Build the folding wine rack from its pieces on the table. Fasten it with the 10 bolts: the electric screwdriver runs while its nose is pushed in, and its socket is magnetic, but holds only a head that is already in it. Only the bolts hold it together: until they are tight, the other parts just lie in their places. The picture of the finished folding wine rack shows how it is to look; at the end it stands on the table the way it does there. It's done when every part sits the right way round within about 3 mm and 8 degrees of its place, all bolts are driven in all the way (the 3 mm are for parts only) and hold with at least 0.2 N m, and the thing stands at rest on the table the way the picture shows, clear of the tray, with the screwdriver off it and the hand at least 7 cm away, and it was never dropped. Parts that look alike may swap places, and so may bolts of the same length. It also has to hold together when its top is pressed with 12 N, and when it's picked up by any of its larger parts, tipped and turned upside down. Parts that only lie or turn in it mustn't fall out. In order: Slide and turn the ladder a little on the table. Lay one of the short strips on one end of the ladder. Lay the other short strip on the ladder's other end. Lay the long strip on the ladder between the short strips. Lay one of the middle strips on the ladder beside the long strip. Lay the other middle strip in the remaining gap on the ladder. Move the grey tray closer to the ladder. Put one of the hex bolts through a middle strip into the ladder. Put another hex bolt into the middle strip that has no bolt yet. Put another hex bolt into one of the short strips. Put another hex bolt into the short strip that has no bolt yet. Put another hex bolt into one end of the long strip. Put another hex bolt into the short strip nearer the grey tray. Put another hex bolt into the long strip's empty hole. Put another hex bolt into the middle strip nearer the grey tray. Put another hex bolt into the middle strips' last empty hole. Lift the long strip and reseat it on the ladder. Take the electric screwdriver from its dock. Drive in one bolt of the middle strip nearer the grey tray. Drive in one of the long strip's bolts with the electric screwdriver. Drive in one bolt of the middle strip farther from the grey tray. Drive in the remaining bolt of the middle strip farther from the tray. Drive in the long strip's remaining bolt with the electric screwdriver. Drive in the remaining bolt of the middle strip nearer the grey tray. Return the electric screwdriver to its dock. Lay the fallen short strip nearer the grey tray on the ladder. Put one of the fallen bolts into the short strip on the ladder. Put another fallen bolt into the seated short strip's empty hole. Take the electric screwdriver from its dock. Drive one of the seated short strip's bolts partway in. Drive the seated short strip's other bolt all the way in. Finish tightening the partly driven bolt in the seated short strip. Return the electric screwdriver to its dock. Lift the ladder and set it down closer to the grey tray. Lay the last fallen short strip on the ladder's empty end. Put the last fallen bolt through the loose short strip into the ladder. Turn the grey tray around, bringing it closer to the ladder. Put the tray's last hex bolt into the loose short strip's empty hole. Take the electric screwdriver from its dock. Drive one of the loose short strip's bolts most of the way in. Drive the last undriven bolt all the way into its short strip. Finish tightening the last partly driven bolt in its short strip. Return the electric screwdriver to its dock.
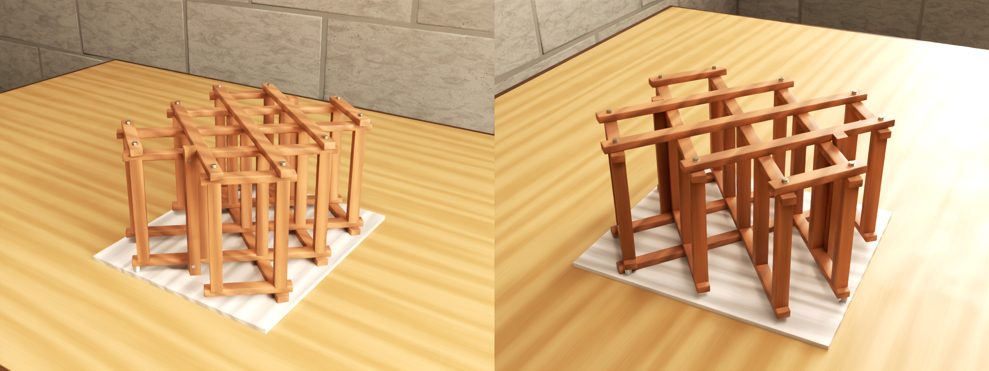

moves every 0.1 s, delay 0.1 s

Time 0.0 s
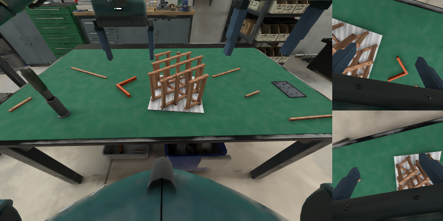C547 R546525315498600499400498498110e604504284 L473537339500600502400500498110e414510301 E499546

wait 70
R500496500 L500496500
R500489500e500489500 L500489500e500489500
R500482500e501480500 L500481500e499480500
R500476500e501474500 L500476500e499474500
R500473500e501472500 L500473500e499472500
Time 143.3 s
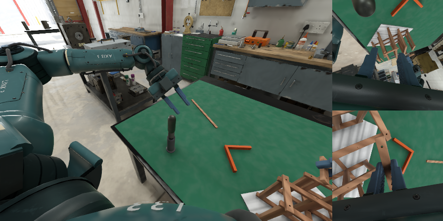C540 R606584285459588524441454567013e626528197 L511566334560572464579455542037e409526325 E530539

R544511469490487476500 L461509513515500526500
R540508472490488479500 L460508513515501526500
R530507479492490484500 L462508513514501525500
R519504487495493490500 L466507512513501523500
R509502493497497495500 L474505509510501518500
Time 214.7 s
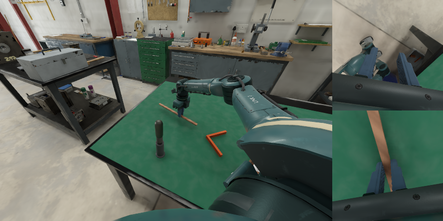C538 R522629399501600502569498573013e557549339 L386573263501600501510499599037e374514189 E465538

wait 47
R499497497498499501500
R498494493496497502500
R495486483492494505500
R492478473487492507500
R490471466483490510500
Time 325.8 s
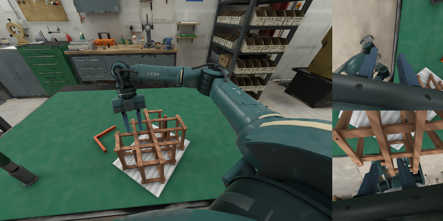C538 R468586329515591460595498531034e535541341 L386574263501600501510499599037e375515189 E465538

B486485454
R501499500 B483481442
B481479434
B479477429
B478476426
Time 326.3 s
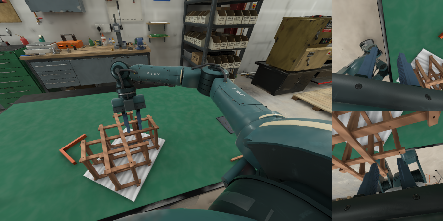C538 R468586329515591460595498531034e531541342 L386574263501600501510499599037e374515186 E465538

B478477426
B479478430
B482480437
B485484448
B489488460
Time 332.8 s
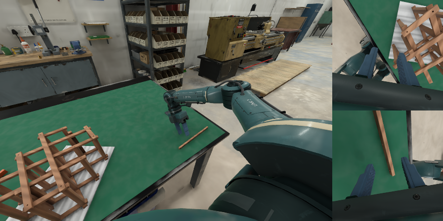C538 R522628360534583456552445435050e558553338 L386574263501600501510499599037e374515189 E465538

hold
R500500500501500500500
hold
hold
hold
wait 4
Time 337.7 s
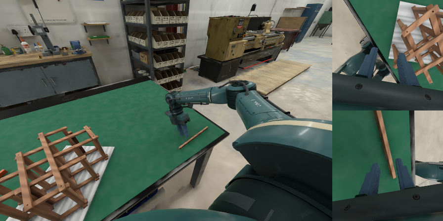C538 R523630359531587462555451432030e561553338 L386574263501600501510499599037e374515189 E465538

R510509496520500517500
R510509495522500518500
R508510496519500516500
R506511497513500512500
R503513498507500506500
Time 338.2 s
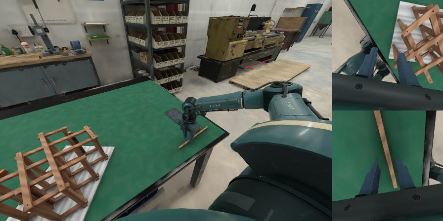C538 R527635357505600494563493422030e585549327 L386574263501600501510499599037e374515190 E465538

R502513499
R500511500
R500507500
R500503500
hold
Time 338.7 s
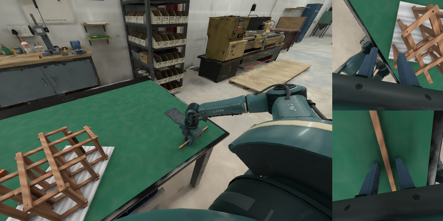C538 R528640357502600498563498422030e588550325 L386574263501600501510499599037e374515189 E465538

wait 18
R500500500500500500470
hold
hold
hold
hold
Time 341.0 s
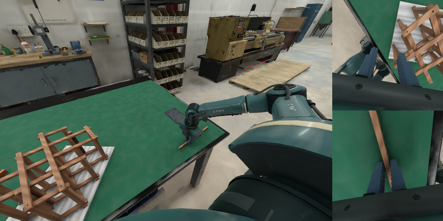C538 R528640357502600498563498422008e588550325 L386574263501600501510499599037e374515189 E465538

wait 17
L500500500500500500513
R500498500
R500494499e501495500
R498487499
R494481497500501501500
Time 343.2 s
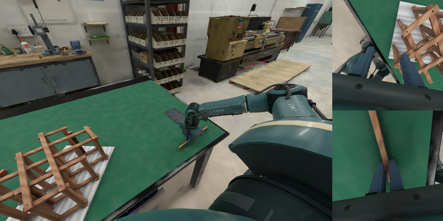C538 R528639357502600498563498422008e588549325 L386574263501600501510499599050e374515189 E465538

R486477492496506505500
R477475487492513509500
R468475482488518513500
R463477479486520514500
R461477478485520514500 L504499502500501500500
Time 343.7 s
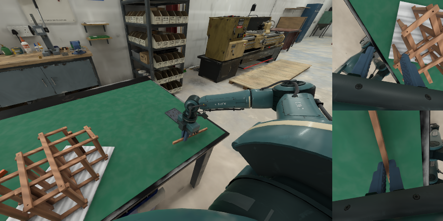C538 R519627352488599489549496413008e590547324 L386574263501600501510499599050e374515189 E465538

R460477477483519513500 L509498505500503500500
R461476478482519512500 L518495510500507500500
R461476478481519511500 L527491515500511500500
R461475477480518510500e493499505 L535489520500514500500
R461474477479516510500 L540488522500516500500
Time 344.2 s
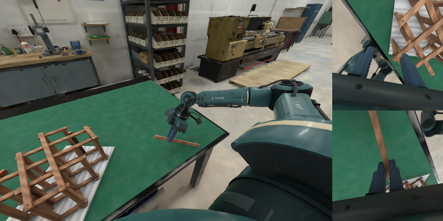C538 R500615342462588472521479405008e588547326 L391573266501600501517499598050e375512195 E465538

R461474478478516509500 L542488523500517500500
R461475478477515509500 L542488523500517499500
R460474479477514508500 L541487524500516499500e515484535
R461474479476513507500 L541487524500516499500
R462474480475512507500e485507508 L541487524501516500500
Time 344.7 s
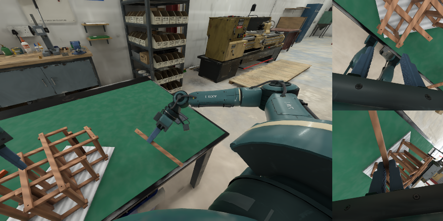C538 R477601329436563455499441419008e583549329 L415566279501600499548500588050e380503213 E465538

R462473480474511507500 L542487524501517500500
R463473480474509506500 L541488523500516499500
R464473479473507506500 L541488523500516499500
R463473480473506506500e477510508 L539490522500518500500e523492532
R464474481473505505500e474505509 L536493520501518500500
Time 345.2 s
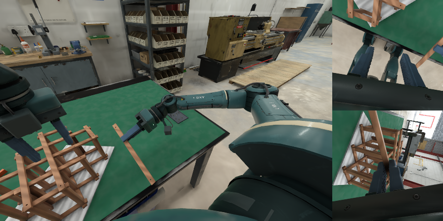C538 R457586319422530446495410457008e573554333 L437558291501600499572499569050e391497232 E465538

R467476483475503504500e474504508 L527500515501511499500
R471478484477502503500e476507506 L517506509500504499500
R480485489484501503500 L508508505
R489491493491501502500e490504502 L503507502
R496496498
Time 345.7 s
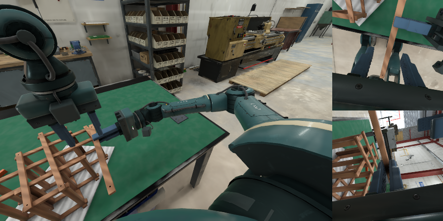C538 R441575310417501444501400497008e561558337 L449559298502600499583499556050e400497243 E465538

R499499499499500500500
L500500500
R500500500
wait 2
E503500
E519501
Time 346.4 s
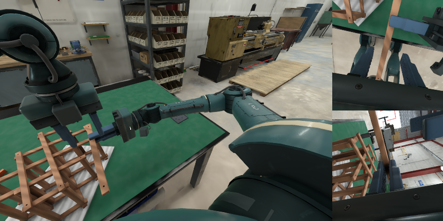C538 R440574309417498444502400501008e559557337 L449559298502600499583499556050e399497243 E465538

E549502
E581503
E604504
E608504
E592504
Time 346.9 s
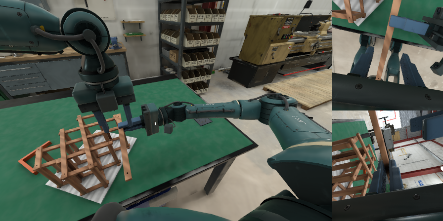C539 R464574322405498469502400500008e587557316 L470559309501600499595499531050e407497269 E481539

E559502
hold
hold
hold
hold
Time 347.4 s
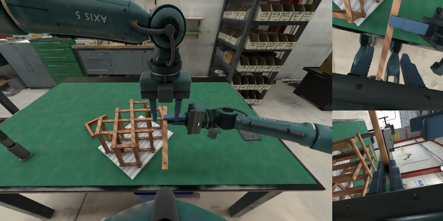C540 R496574328400498500502400500008e611557283 L498559313501600498600499500050e425496295 E500539

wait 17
L500501500500500500486
L500503500
L499508500
L499515500
L499519500
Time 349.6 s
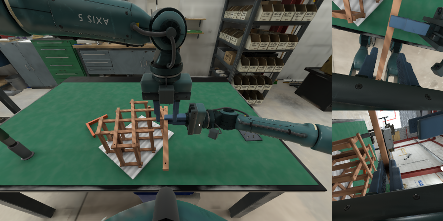C540 R497574328400498501502400500008e611557283 L498560313501600498600499499036e425497296 E500539

L499521500501500499500
L499520500
L500516500
L500512500
L500508500
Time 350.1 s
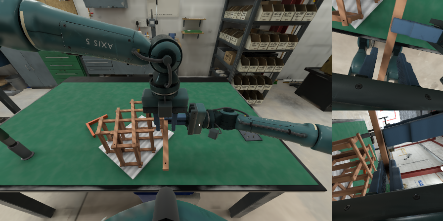C540 R497574328400498501502400500008e611557283 L498570313502600499600498499036e425500298 E500539

hold
L500501500
hold
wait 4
L500500501500500500464
hold
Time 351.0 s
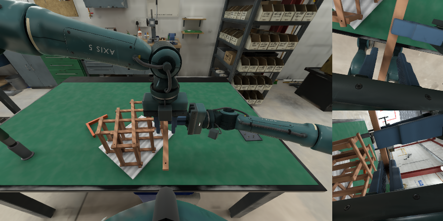C540 R497574328400498501502400500008e611557283 L497572313502600499600498499036e425501299 E500539

L500500500
hold
hold
hold
hold
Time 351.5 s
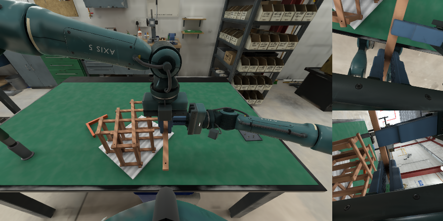C540 R497574328400498501502400500008e611557283 L497572313502600499600498499013e425501299 E500539

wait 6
R500500500500500500522
hold
hold
hold
hold
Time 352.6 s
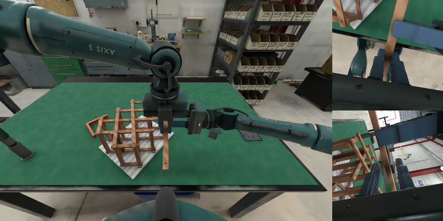C540 R497574328400498501502400500030e611557283 L497572313502600499600498499013e425501299 E500539

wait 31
R502500500 L499499499499502499500
R505500500 L497497498498504497500
R511500500 L492494497495508493500
R518500499 L488490495492512489500
R524500499 L484486493491516486500
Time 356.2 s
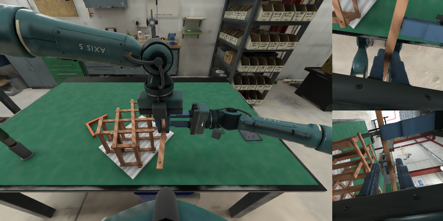C540 R500574328400498501502400500030e612556282 L495571313508599494599491491013e421503299 E500539

R527499499501500499500 L482484492491519483500
R528500499507499493500 L481483492492520481500e459523490
R527502499514499485500 L480482493492519480500
R526503498518498480500 L481482493493518479500
R527503497518496478500 L480483493494518478500
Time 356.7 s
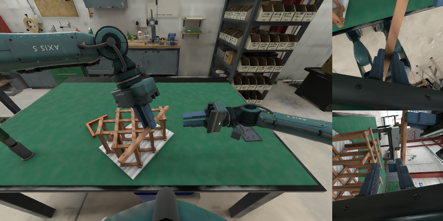C540 R513574327400509500491401490030e619550274 L486563309532591474585461466013e400515295 E500539

R527502497518494478500 L480482493496517477500
R527502497518493479500 L480481493497516477500
R527503497517492479500 L480481493498516476500
R528503497516491479500 L480481493498515475500
R529502498515489478500 L480480493499513474500
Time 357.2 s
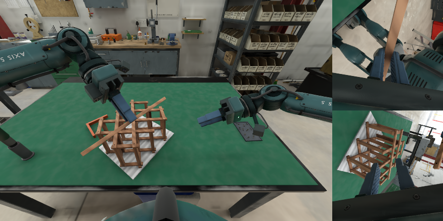C540 R529575325413550500456423454030e624537267 L474553306557568453543427447013e385529287 E500539

R529501498515488478500 L480480493500512474500e485515484
R529501497514487478500 L479480493501511474500
R529501496512486479500 L479480494501509473500
R529500497511485479500 L479479494501508472500
R529500497510484479500 L479480494502507473500
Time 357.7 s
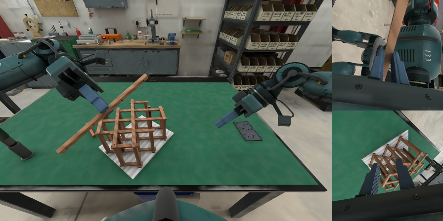C540 R543575324436577499446455429030e625531264 L464543303571539441498418443013e377537278 E500539

R529500497509483479500 L480481495502505474500
R530499497507482478500 L482483496502503477500
R530499497506482478500e496487504 L487488497501502483500
R530499497505482479500 L492493499501501490500
R528499497503483481500 L496497499501501495500
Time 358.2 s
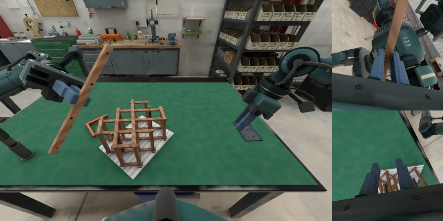C540 R560575322475597498463489408030e624526264 L454535300576508436459430442013e373544272 E500539

R525499497502484482500 L499499500500500498500
R518498498501488487500
R510499499500493492500
R505500500500497496500
hold
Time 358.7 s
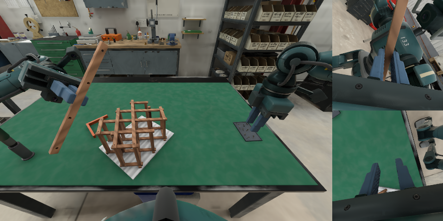C540 R569575320499600498482498402030e623524265 L454534300577506436456431442013e373544271 E500539

hold
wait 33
L500500500498500502500
L500500500496500504500
L500500500491500507500
L500500500486499511500
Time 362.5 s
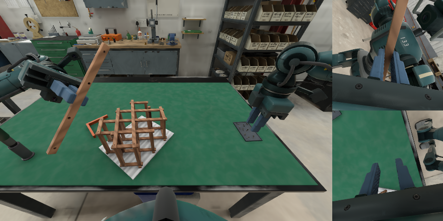C540 R569575320500600498483498402030e623523266 L454534300577506436458429443013e373544272 E500539

L500500500482499515500
L500499500479499517500
L500499500478499518500
L500500500478498517500
L500500500478498518500e499492498
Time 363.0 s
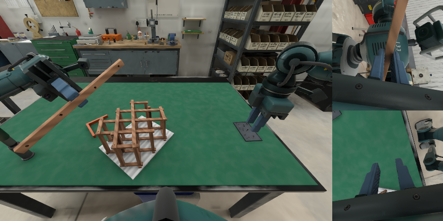C540 R569575320500600498483498402030e623523266 L454534300576505435482406471013e373542272 E500539

Re500499500 L500500499478499518500
L500501499478499518500e500493500
Re500503500 L500501500478499518500
L500499500479499518500e500492500
Re499503500 L500501500478499517500
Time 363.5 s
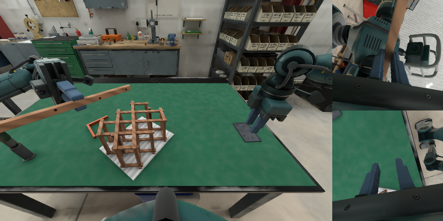C540 R569576321500600498483498402030e623524266 L453535300576505435515402511013e372541271 E500539

L500499500478498517500e500493499
Re500503500 L500500500478498518500
L500499500479499518500e500490500
Re500505500 L500502500478499518500
L500499500478499518500e500492500
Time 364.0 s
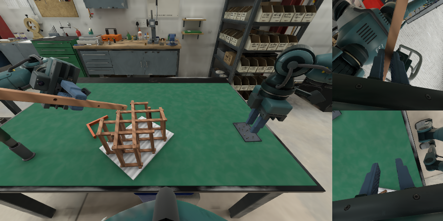C540 R569576320500600498483498402030e623524266 L453535300577504436541421544013e372539271 E500539

Re499504500 L500501500478499518500
R500499500 L500499500479499518500e500492499
L500501500478498518500
L500498500478498518500
L500501499478499518500
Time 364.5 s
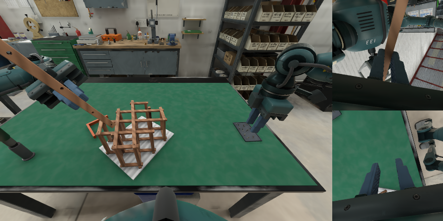C540 R569575320500600498483498402030e623524265 L453534300577504436561466572013e372535271 E500539

L500501500478499518500
L500500500478498518500
L500500500478498518500
L500500500478499517500
L500500500478499517500
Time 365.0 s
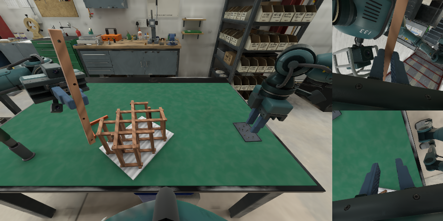C540 R570576320500600498483498402030e623524266 L453534300578504437561519577013e372533270 E500539

L500500500479499518500e501492499
L500500500480499517500
L500500500483499515500
L500500500488499510500
L500500500493499506500
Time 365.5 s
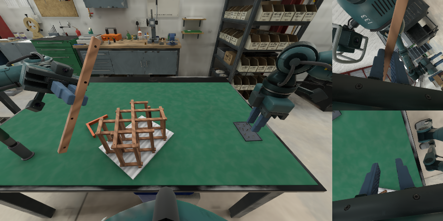C540 R570574320500600498483498402030e623523266 L454533300577505437548559564013e373529271 E500539

L500500500496499503500
hold
hold
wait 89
L500501501501500500500
L501503503503500500500
